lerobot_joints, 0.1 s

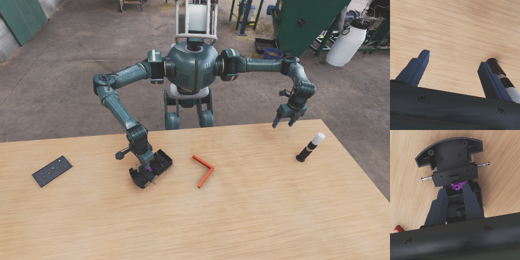R joints 105 44 -112 79 -78 82 85, 542 -292 109, 0 -1 -100, -80 -61 0, 25. L joints 118 63 -105 89 -77 100 -153, 466 387 218, 0 -1 -100, -2 100 -1, 78. Torso joints 285. Base. Camera 1002 -181 863, -64 15 -75, 16 99 6
{"right_j1.pos": 105.4, "right_j2.pos": 44.3, "right_j3.pos": -111.6, "right_j4.pos": 79.4, "right_j5.pos": -77.8, "right_j6.pos": 81.9, "right_j7.pos": 84.9, "right_grip.pos": 23, "left_j1.pos": 118.0, "left_j2.pos": 63.1, "left_j3.pos": -105.3, "left_j4.pos": 89.2, "left_j5.pos": -77.5, "left_j6.pos": 99.9, "left_j7.pos": -153.3, "left_grip.pos": 71, "t1.pos": 285.1, "forward.pos": 0.0, "left.pos": 0.0, "turn_left.pos": 0.0}

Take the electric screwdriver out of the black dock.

{"right_j1.pos": 105.4, "right_j2.pos": 44.3, "right_j3.pos": -111.6, "right_j4.pos": 79.4, "right_j5.pos": -77.8, "right_j6.pos": 81.9, "right_j7.pos": 84.9, "right_grip.pos": 23, "left_j1.pos": 117.6, "left_j2.pos": 60.1, "left_j3.pos": -105.2, "left_j4.pos": 78.8, "left_j5.pos": -78.4, "left_j6.pos": 101.2, "left_j7.pos": -152.2, "left_grip.pos": 69, "t1.pos": 285.1, "forward.pos": 0.0, "left.pos": 0.0, "turn_left.pos": 0.0}
